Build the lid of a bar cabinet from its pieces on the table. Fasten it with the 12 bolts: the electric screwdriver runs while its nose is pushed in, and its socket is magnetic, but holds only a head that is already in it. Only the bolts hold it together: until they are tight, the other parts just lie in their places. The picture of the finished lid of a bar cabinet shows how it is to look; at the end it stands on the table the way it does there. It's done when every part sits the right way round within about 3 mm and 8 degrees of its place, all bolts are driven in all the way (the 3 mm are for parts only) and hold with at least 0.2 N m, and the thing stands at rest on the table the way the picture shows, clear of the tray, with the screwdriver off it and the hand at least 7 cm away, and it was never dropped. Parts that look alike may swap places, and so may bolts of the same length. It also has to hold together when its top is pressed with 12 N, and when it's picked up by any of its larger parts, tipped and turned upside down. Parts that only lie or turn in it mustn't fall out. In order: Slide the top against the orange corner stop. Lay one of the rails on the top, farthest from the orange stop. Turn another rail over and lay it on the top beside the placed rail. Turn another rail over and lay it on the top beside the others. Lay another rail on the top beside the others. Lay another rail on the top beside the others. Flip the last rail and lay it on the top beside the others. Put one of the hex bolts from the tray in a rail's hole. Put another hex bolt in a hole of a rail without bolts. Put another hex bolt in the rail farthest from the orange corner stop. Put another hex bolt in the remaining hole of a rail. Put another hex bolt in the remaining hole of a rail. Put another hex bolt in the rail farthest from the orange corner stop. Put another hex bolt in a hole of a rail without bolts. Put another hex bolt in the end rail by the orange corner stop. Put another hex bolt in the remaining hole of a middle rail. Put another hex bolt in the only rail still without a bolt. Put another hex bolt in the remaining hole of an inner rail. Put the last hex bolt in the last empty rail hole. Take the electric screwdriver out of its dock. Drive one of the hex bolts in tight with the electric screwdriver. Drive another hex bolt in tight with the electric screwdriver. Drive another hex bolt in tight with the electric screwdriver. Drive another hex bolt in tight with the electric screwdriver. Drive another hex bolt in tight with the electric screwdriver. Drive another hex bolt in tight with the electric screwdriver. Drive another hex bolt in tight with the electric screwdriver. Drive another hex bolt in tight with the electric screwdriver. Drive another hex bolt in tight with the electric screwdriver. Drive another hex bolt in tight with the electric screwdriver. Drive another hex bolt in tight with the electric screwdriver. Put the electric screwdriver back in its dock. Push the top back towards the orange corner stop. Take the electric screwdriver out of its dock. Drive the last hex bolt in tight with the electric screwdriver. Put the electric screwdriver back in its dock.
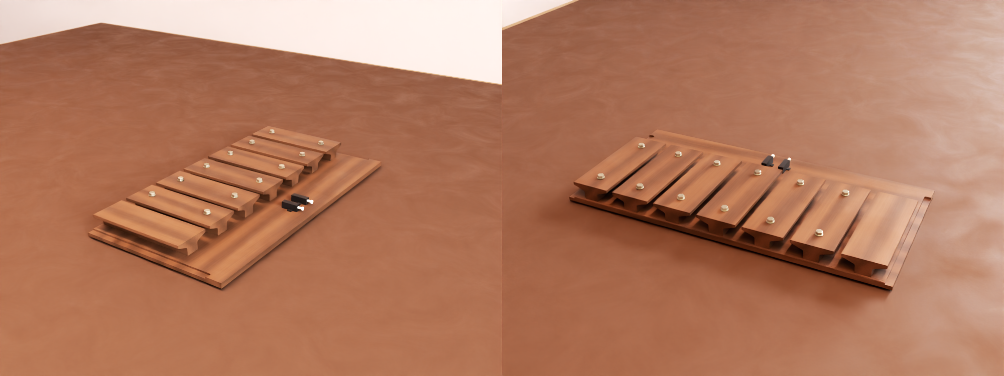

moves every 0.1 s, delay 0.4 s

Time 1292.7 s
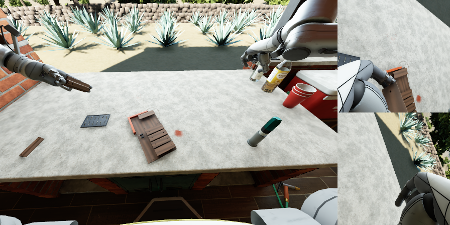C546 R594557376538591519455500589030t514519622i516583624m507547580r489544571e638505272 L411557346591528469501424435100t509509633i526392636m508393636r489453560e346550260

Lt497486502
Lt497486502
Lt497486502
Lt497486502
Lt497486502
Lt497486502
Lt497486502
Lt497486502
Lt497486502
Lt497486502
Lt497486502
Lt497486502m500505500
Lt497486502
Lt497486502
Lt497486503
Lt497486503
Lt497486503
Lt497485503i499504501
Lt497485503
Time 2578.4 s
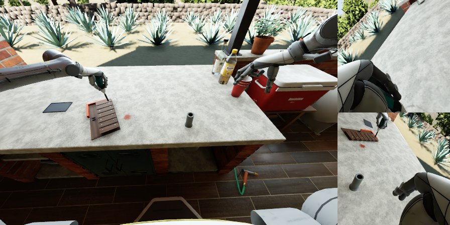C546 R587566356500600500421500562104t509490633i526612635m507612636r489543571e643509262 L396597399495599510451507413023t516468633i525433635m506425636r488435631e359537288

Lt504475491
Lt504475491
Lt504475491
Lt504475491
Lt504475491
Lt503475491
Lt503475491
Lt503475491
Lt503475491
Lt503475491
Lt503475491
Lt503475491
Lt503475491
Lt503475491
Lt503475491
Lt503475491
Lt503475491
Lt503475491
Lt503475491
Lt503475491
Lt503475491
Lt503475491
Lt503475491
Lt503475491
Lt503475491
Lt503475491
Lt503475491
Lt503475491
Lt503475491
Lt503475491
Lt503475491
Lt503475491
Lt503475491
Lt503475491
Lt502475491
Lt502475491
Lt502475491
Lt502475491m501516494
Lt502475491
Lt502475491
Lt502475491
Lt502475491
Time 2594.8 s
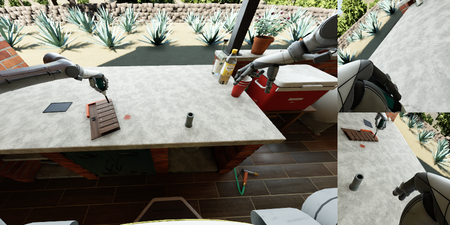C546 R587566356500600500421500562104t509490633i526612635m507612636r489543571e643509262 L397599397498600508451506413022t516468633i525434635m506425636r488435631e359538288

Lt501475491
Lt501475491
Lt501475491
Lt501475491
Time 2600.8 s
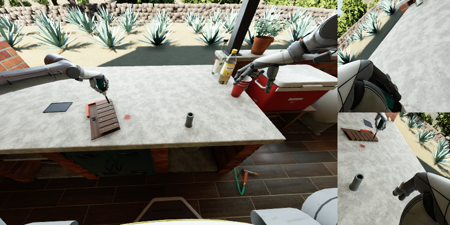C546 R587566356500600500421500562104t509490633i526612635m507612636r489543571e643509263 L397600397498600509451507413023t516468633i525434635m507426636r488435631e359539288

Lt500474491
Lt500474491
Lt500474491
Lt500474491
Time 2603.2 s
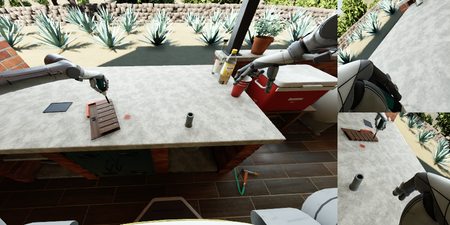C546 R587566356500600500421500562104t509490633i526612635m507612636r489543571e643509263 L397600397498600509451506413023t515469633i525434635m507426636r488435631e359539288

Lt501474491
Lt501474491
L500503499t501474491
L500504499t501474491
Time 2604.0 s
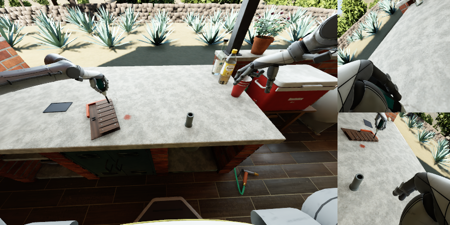C546 R587566356500600500421500562104t509490633i526612635m507612636r489543571e643509263 L397600397498600509451506413022t516468633i525434635m506426636r488436631e359539288

Lt501474491
Lt501474491
Lt501474491
L500504499t501474491
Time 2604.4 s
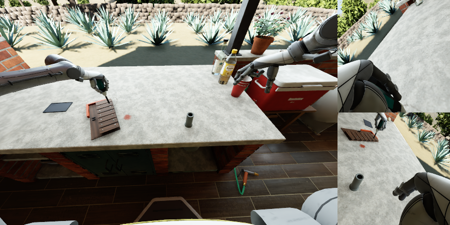C546 R587566356500600500421500562104t509490633i526612635m507612636r489543571e643509263 L397601397498600509451507413022t516468633i525434635m506426636r488436631e359539289

Lt501474491
Lt501474491
Lt501474491
Lt501474491
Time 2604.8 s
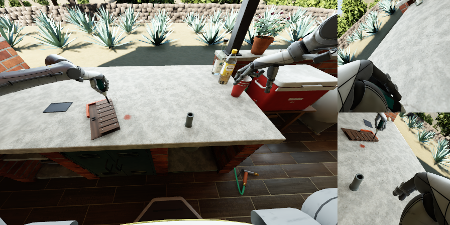C546 R587566356500600500421500562104t509490633i526612635m507612636r489543571e643509263 L397601397498600509451507413022t516468633i525434635m506426636r488435631e359539289

Lt501474491
L499503499t501474491
Lt501474491
L499504499t501474491
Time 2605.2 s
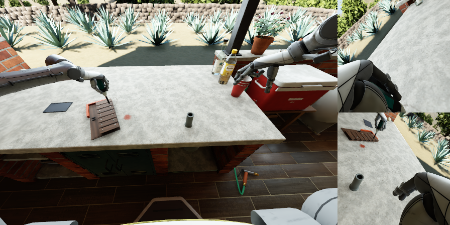C546 R587566356500600500421500562104t509490633i526612635m507612636r489543571e643509263 L397601398498600509451507413022t516468633i525434635m506426636r488435631e359539289

Lt501474491
L499504499t501474491r501505498
Lt501474491
Lt501474491
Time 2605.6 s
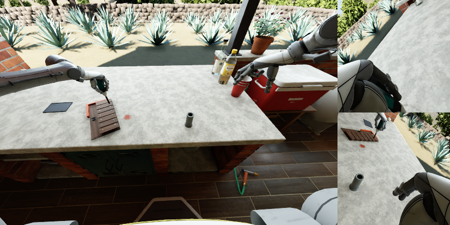C546 R587566356500600500421500562104t509490633i526612635m507612636r489543571e643509263 L397601398498600509451507413022t516468633i525434635m506426636r488435631e359539289

L499504499t501474491
Lt501474491r501504499
L499504499t501474491
L499504498t501474491
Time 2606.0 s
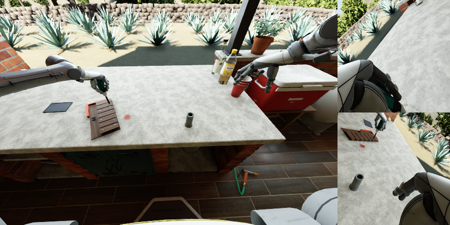C546 R587566356500600500421500562104t509490633i526612635m507612636r489543571e643509263 L397601398498600509451507413022t516468633i525434635m506426636r488435631e359539289

Lt501474491r500505498
L498504499t501474491
Lt501474491
L499505499t501474491
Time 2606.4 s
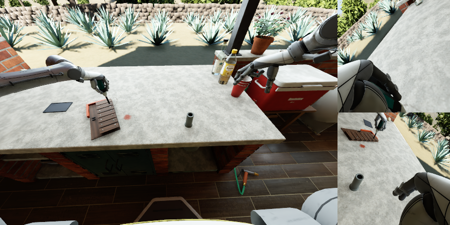C546 R587566356500600500421500562104t509490633i526612635m507612636r489543571e643509263 L397601398498600509451507413022t516468633i525434635m506426636r489435631e359540289

Lt501474491
Lt501474491
Lt501474491
Lt501474491
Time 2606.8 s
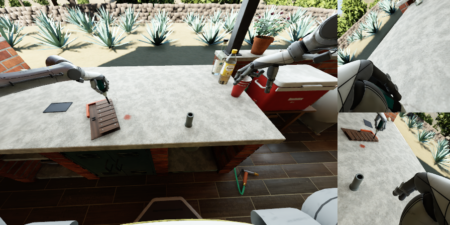C546 R587566356500600500421500562104t509490633i526612635m507612636r489543571e643509263 L397602398498600509451507413022t516468633i525434635m506426636r488435631e359540289

Lt501474491
Lt501474491
L499505499t501474491
Lt501474491
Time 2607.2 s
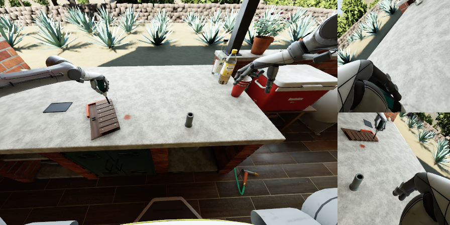C546 R587566356500600500421500562104t509490633i526612635m507612636r489543571e643509263 L397602398498600509451507413022t516468633i525434635m506426636r488436631e359540289

L499505498t501474491
Lt501474491e501500502
Lt501474491r501504499
Lt501474491
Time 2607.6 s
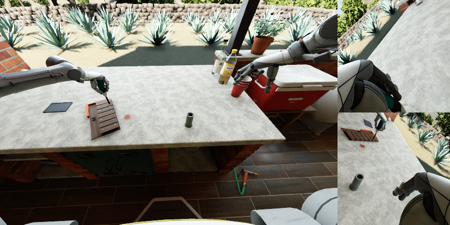C546 R587566356500600500421500562104t509490633i526612635m507612636r489543571e643509263 L397602398498600509451507413022t516468633i525434635m506426636r488436631e359540289

Lt501474491
Lt501474491
Lt501474491
Lt500476491i498509497m501516494
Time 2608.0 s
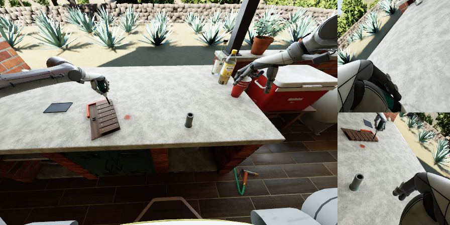C546 R587567356500600500421500562104t509490633i526612635m507612636r489543571e643509263 L397603397498600509451507413022t516468633i525434635m506426636r488435631e359540289

Lt500475491r501505498
Lt500475491
Lt500475491
Lt500475491
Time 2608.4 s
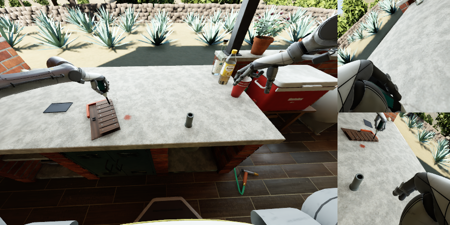C546 R587567356500600500421500561104t509490633i526612635m507612636r489543571e643509263 L397603398498600509451507413022t516468633i525435635m506425636r488435631e359540289

Lt500475491
Lt500475491
Lt500475491
Lt500475491
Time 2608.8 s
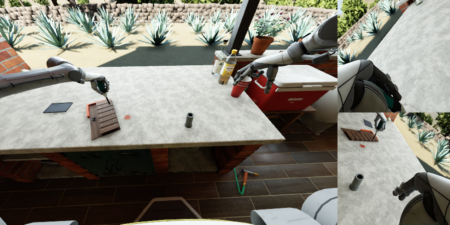C546 R587567356500600500421500562104t509490633i526612635m507612636r489543571e643509263 L397603397498600509451507413022t516468633i525435635m506425636r488435631e359540289

L499503499t500475491
L499501499t500475491
L499499498501500500500t500475491
L501499495504500502500t500475491
L504500490507500505500t500475491
L508502485511500508500t500475491
L510505482514500509500t500475491
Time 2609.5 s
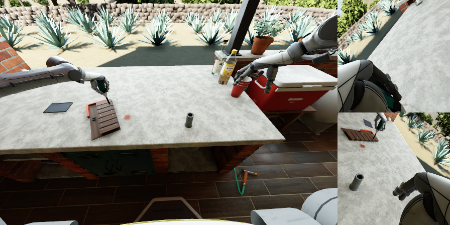C546 R587567356500600500421500562104t509490633i526612635m507612636r489543571e643509263 L397602397498600509451507413022t516468633i525435635m506425636r488435631e359540289

L512507481515500509500t500475491i498508497
L512508482515501509500t500475491
L510508485512501508500t500475491e494521489
L506506490509500505500t500475491i498507498
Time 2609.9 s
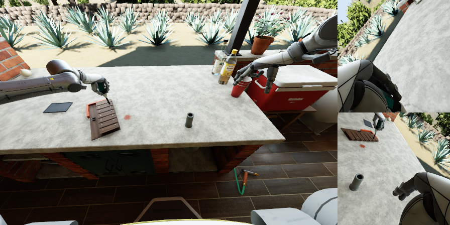C546 R587567356500600500421500561104t509490633i526612635m507612636r489543571e643509263 L399602394489597521450513414022t516468633i525435635m506425636r488435631e356540283

L502501495t500475491
L499495500500500500500t500475491
L497487504495501497500t500475491
L496480505491500494500t500475491
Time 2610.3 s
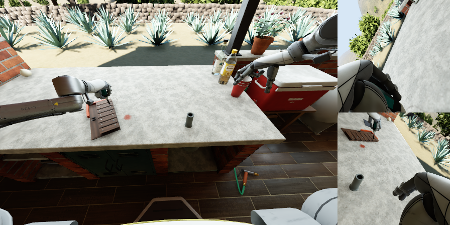C546 R587566356500600500421500562104t509490633i526612635m507612636r489543571e643509263 L403604388477589540448523418022t516468633i525435634m506425636r488435631e352548276

L497478503489500493500t500475491
L499482501489500493500t500475491
L500488500489500492500t500475491
L500494501489499492500t500475491
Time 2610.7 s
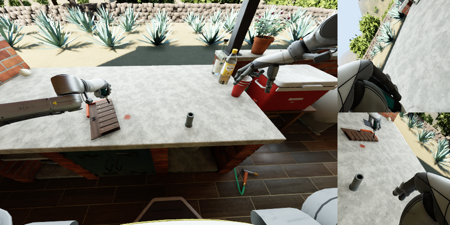C546 R587566356500600500421500562104t509490633i526612635m507612636r489543571e643509262 L402602388479591537448522417022t516468633i525435635m506425636r488435631e352547275

L498497503489499493500t500475491
L497498504490500494500t500475490e509491515
L498498503494500496500t500475490
L499497500t500475491
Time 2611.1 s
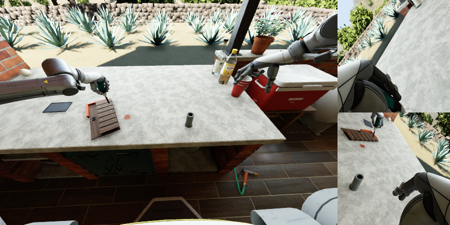C546 R587566356500600500421500562104t509490633i526612635m507612636r489543571e643509263 L402597389491597521450514414022t516468633i525435635m506425636r488435631e354536279

Lt500475491
Lt500475491
Lt500475491
Lt500475491
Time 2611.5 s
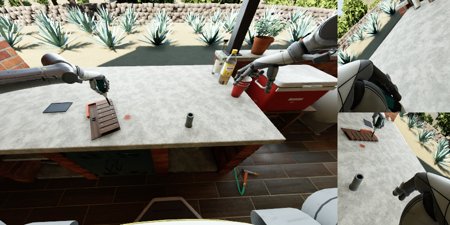C546 R587567356500600500421500562104t509490633i526612635m507612636r489543571e643509262 L402597390498600509451507413022t516468633i525435635m506425636r488435631e357533283

Lt500475491
Lt500475491
Lt500475491
Lt500475491
Lt500475491
Lt500475491
Lt500475491
Lt500475491
Lt500475491
Lt500475491
Lt500475491
Lt500475491
Lt500475491
Lt500475491
Lt500475491
Lt500475491
Lt500475491
Lt500475491
Lt500475491
Lt500475491
Lt500475491
Lt500475491
Lt500475491
Lt500475491
Lt500475491
Lt500475491
Lt500475491
Lt500475491
Lt500475491
Lt500475491
Lt500475491
Lt500475491
Lt500475491
Lt500475491
Lt500475491
Lt500475491
Lt500475491
Lt500475491
Lt500475491
Lt500475491
Lt500475491
Lt500475491
Lt500475491
Lt500475491
Lt500475491
Lt500475491
Lt500475491
Lt500475491
Lt500475491
Lt500475491
Lt500475491
Lt499475491
Lt499475491
Lt499475491
Lt499475491
Lt499475491
Lt499475491
Lt499475491
Lt499475491
Lt499475491
Lt499475491
Lt499475491
Lt499475491
Lt499475491
Lt499475491
Lt499475491
Lt499475491
Lt499475491
Lt499475491
Lt499475491
Lt499475491
Lt499475491
Lt499475491
Lt499475491
Lt499475491
Lt499475491
Lt499475491
Lt499475491
Lt499475491
Lt499475491
Lt499475491
Lt499475491
Lt499475491
Lt499475491
Lt499475491
Lt499475491
Lt499475491
Lt499475491
Lt499475491i499507498
Lt499475491
Lt499475491
Lt499475491
Lt499475491
Lt499475491
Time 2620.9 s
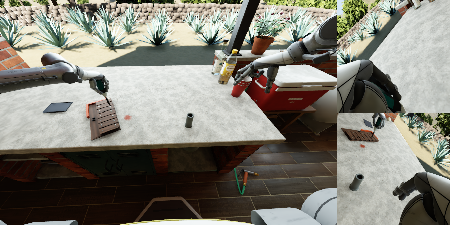C546 R587567356500600500421500562104t509490633i526612635m507612636r489543571e643509262 L402597390498600509451507413022t516468633i525435635m506425636r488435631e357533283

Lt499475491
Lt499475491
Lt499475491
Lt499475491
Lt499475491
Lt499475491
Lt499475491
Lt499475491
Lt499475491
Lt499475491
Lt499475491
Lt499475491
Lt499475491
Lt499475491
Lt499475491
Lt499475491
Lt499475491
Lt499475491
Lt499475491
Lt499475491
Lt499475491
Lt499475491
Lt499475491
Lt499475491
Lt499475491
Lt499475491
Lt499475491
Lt499475491
Lt499475491
Lt500475491
L501499497t500475491
L501500495499501499500t500475491
L500500495t500475491
L499499496t500475491
L500499497t500475491
L500499497499500499500t500475491
L500500497t500475491
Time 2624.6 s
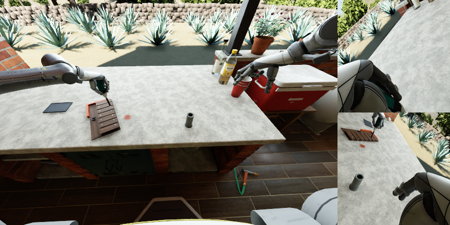C546 R587567356500600500421500562104t509490633i526612635m507612636r489543571e643509262 L402598389499600508451507413022t516468633i525435635m506425636r488435631e356533283

Lt500475491
Lt500475491
Lt500475491
Lt500475491
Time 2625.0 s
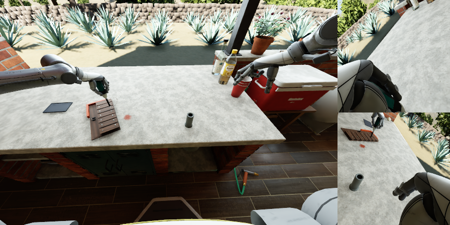C546 R587567356500600500421500562104t509490633i526612635m507612636r489543571e643509262 L402598388500600507451506413022t516468633i525435635m506425636r488435631e356533282

Lt500475491
Lt500475491
Lt500475491
Lt500475491
Lt500475491
Lt500475491
Lt500475491
Lt500475491
Lt500475491
Lt500475491
Lt500475491
Lt500475491
Lt500475491
Lt500475491
Lt500475491
Lt500475491
Lt500475491
Lt500475491
Lt500475491
Lt500475491
Lt500475491
Lt500475491
Lt500475491
Lt500475491
Lt500475491
Lt500475491
Lt500475491
Lt500475491
Lt500475491
Lt500475491
Lt500475491
Lt500475491
Lt500475491
Lt500475491
Lt500475491i498507497
Lt500475491
Lt500475491
Lt500475491
Lt500475491
Lt500475491
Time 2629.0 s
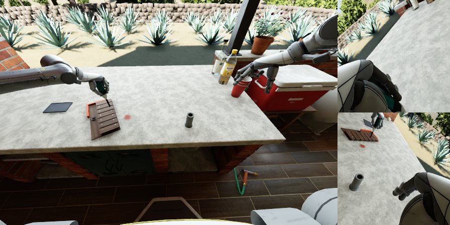C546 R587567356500600500421500562104t509490633i526612635m507612636r489543571e643509262 L402599388500600507451506413022t516468633i525435635m506425636r488435631e356534282

Lt500475491
L500498498t500475491
L501499498t500475491
L501500499t500475491
Lt500475491
L500499499t500475491
L500499499t500475491
Lt500475491
L499500498t500475491i499506498
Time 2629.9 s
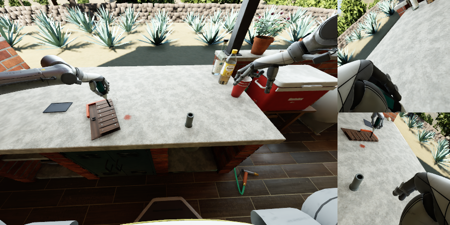C546 R587567356500600500421500562104t509490633i526612635m507612636r489543571e643509262 L402599388500600507451506413022t516468633i525435634m506425636r488435631e356534282

Lt500475491
Lt500475491
Lt500475491i498506498
Lt500475491
Lt500475491
